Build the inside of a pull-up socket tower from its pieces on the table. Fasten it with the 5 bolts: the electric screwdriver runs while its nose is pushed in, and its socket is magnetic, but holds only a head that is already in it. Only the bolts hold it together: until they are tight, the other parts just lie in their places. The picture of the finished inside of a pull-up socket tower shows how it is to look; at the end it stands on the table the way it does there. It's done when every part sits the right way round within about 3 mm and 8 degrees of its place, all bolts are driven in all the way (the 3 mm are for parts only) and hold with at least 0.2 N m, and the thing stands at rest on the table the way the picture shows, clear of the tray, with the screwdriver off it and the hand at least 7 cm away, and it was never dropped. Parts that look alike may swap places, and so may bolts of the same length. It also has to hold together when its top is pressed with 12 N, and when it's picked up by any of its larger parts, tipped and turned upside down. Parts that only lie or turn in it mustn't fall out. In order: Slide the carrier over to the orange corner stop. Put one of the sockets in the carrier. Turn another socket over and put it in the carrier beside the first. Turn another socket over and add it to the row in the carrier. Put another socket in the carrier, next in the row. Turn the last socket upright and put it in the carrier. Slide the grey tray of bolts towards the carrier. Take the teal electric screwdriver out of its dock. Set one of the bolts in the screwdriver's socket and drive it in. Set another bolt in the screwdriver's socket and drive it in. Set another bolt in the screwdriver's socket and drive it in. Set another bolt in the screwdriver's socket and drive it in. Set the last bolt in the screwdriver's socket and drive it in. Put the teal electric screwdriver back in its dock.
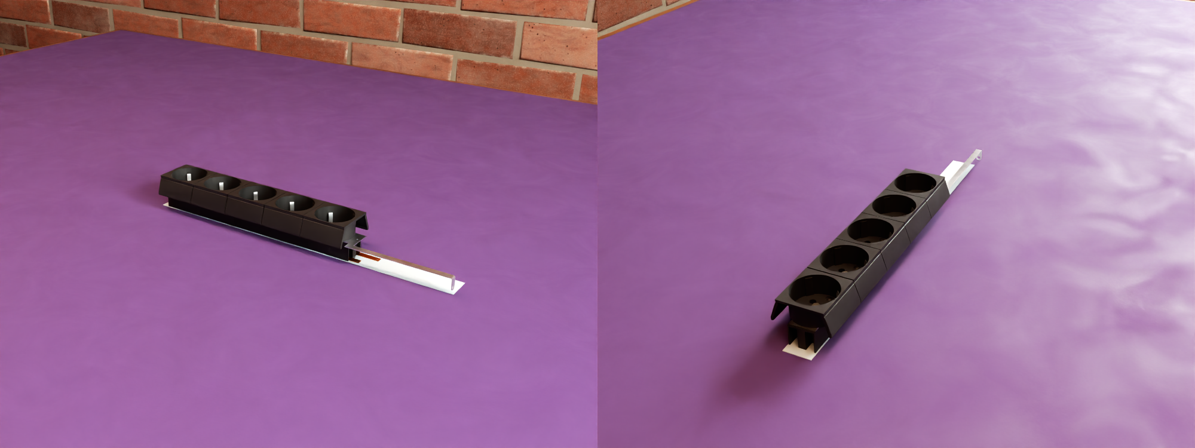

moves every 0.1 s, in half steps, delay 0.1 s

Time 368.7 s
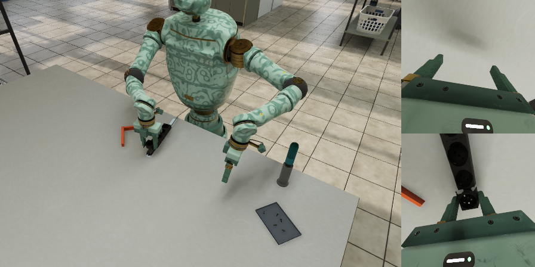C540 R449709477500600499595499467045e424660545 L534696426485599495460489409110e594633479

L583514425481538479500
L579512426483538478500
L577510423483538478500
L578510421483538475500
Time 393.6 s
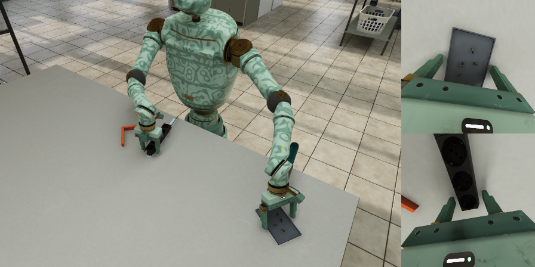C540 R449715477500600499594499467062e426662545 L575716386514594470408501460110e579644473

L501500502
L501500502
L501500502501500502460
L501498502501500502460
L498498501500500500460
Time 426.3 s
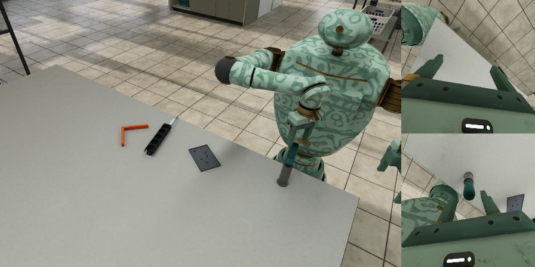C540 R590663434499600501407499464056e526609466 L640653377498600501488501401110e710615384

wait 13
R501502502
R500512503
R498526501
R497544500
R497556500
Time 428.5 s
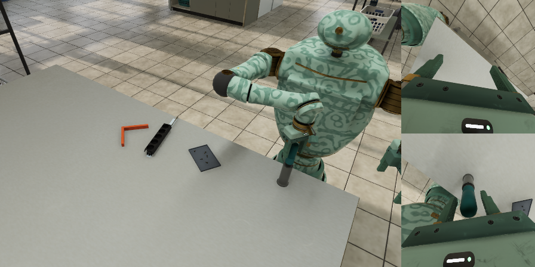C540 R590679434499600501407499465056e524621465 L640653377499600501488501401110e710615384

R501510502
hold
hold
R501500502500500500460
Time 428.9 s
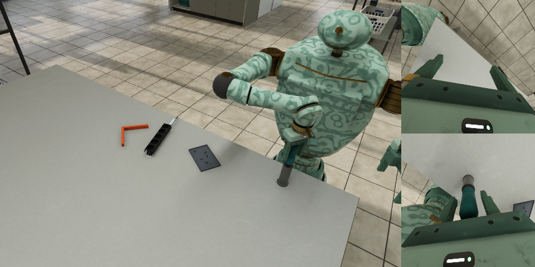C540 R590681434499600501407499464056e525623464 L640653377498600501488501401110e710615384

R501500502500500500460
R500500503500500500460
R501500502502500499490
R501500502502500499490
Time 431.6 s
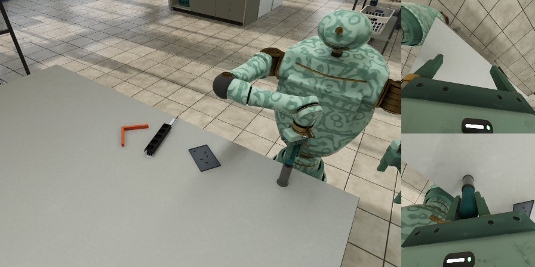C540 R590681434498600501407499464032e525623464 L640653377499600501488501401110e710615384

R500480503
R498458501
R500436500
R502420499
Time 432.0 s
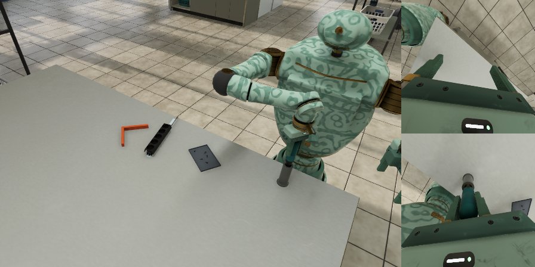C540 R590676434499600501407499464032e524619465 L640653377499600501488501401110e710615384

R503414500e505440509
R501416502
R501416502
R515428503
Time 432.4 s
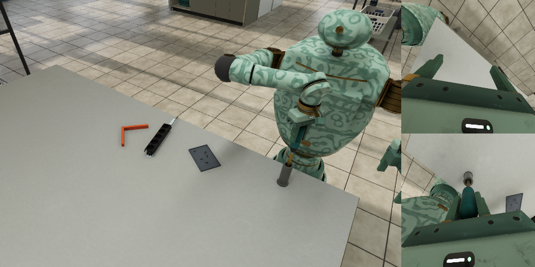C540 R590658434499600501407499464032e525607467 L640653377498600501488501401110e710615384

R535444506
R539462505
R532478505
R518488504
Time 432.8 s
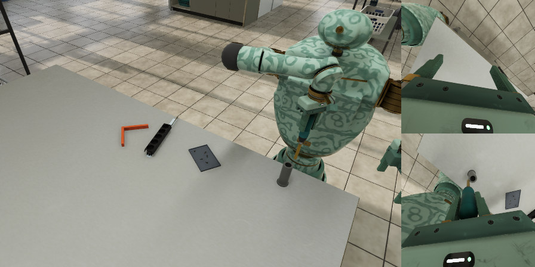C540 R596648435498600501407499465032e530596467 L640653377498600501488501401110e710615384

hold
hold
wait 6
B500499500
B500494500
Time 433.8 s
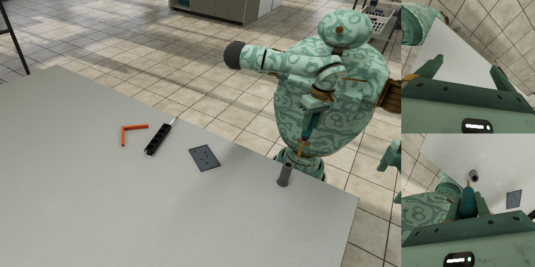C540 R597647435499600501407499464032e532595466 L640653377498600501488501401110e710615384

B500487500
L495498504 B500481500
B500474500
B500468501
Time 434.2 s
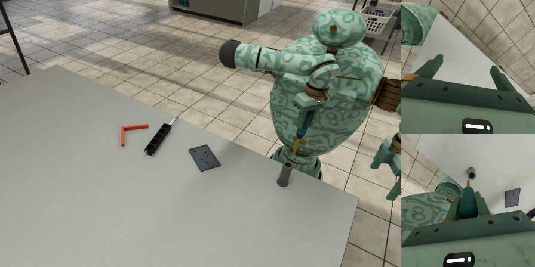C540 R592647438499600501407499465032e528595469 L635653380498600501488501401110e706615387

B500462501
L500498503 B500456501
B500450501
B499445501
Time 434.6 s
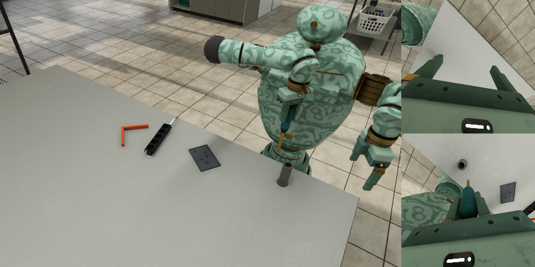C540 R579647447498600501407499464032e516595477 L622653390498600501488501401110e693615396

B499441501
B500437501
B500434501
B500431501
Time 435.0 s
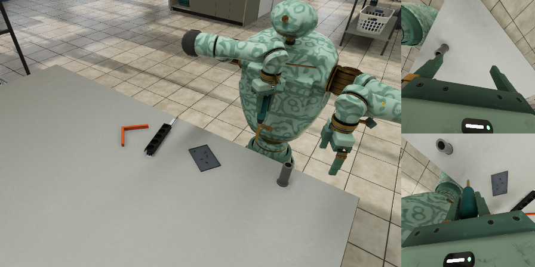C540 R558647462498600501407499464032e496595490 L601653404498600501489501401110e674615409

B500429501
B500427501
B499427501
B499428501
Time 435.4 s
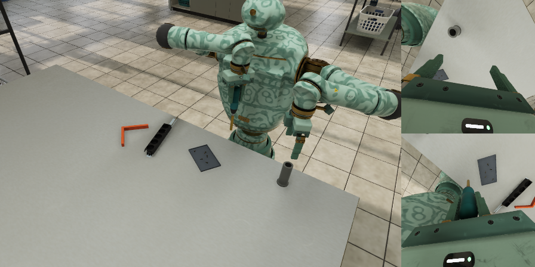C540 R533647478499600501407499464032e471595506 L576653421499600501489501401110e649615426

B500428502
B500430501
B500431501
B500434501
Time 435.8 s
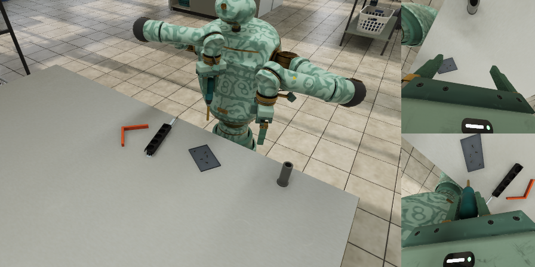C540 R509647495499600501407499463032e446595523 L552653437499600501489501401110e625615443

B500437501
B500440501
B500445501
B499450501
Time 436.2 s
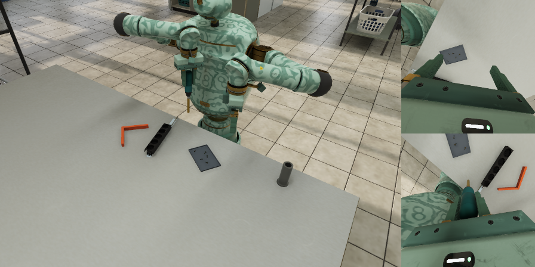C540 R488647509499600501407499463032e424595537 L531653451499600501490501401110e603615458

B499456501
B500461501
B500467500
B500474500
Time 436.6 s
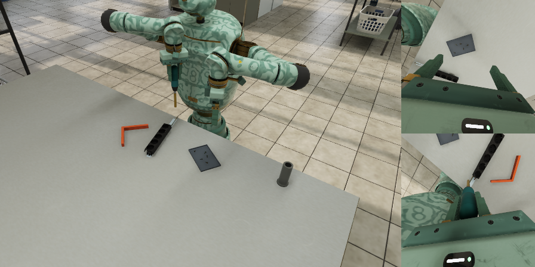C540 R473647519499600501407499463032e409595547 L516652462499600501490501401110e588615469

B500480500
B500487501
B500494500
hold
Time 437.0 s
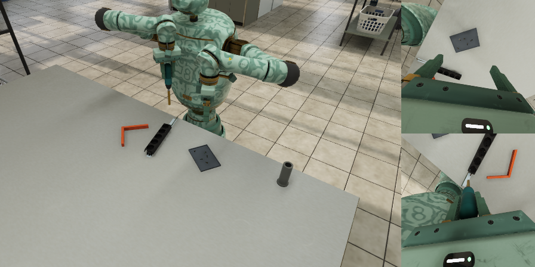C540 R467647523499600501407499463032e401595552 L510653466499600501490501400110e580615474

hold
hold
hold
hold
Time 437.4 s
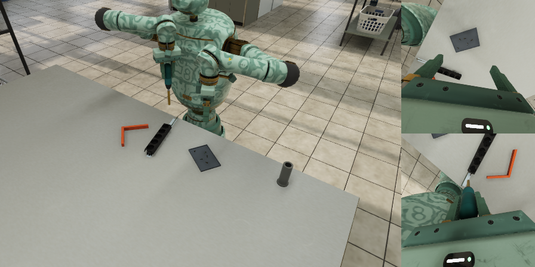C540 R467647523499600501407499463032e401595552 L510653465498600501490501401110e580615474

hold
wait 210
L501504502500504500500
L501514502500512500500
L502532503500528500500
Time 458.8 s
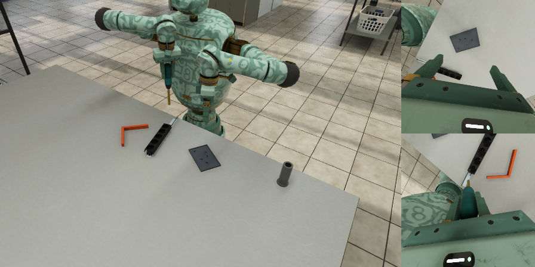C540 R467647523499600501407499463032e401595552 L510653465499600501488501401110e580615474

L505560504500550500500
L506584505500568500460
L508600507500580500460
L506606505498586501460
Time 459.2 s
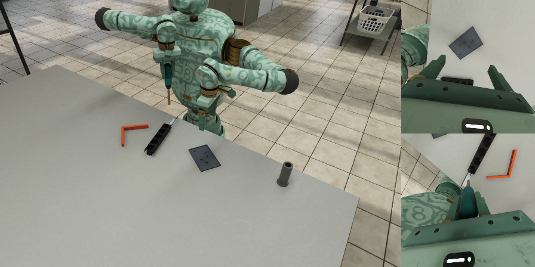C540 R467647523499600501407499463032e401595552 L511667466499600502451501413084e581623474

L508606504498588501460
L509604505500588500460
L509604508500588500483
L508598507498578501500
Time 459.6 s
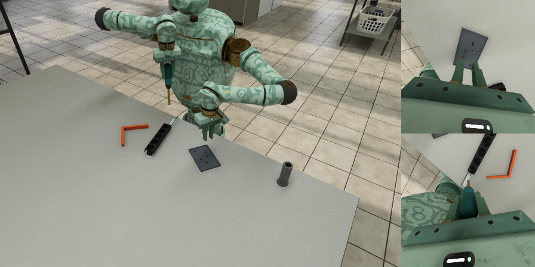C540 R467647523499600501407499463032e401595552 L512690467501600502409501459013e584635476

L504584505498554501500
L501568502498532501500
L500548500498514501500
L500528500498506501500
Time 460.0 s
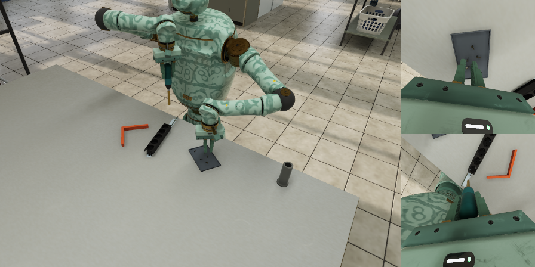C540 R467647523499600501407499463032e401595552 L512707467501600501400501494013e584644478

L500510500
hold
L501500502
hold
hold
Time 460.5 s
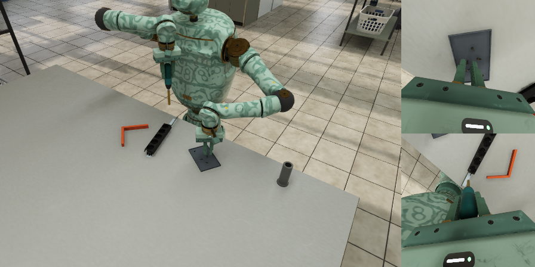C540 R467647523499600501407499463032e401595552 L512709467501600501400501495013e584646478

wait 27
L498504501
L497512502
L500520503
L501526502
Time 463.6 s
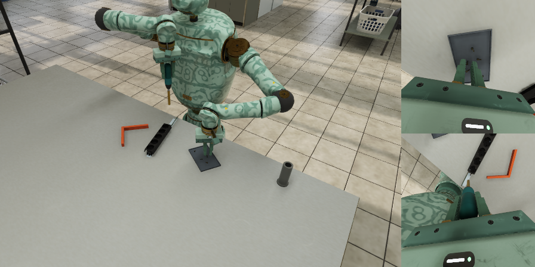C540 R467647523499600501407499463032e401595552 L512711468501600501400501495013e584646479

L501526502
L498520501
L498512501
L501506502
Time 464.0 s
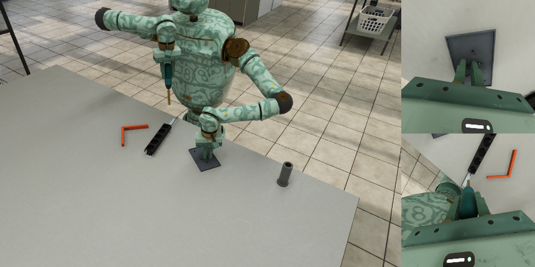C540 R467647523499600501407499463032e401595552 L512716468501600501400501495013e583649479

hold
L501500502
L501500502500500500487
hold
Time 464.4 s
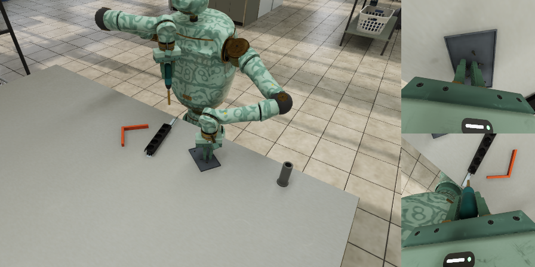C540 R467647523499600501407499463032e401595552 L512717468501600501400501495013e583649479

hold
hold
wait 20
R502498499 L501496502
R503496490 L501486502
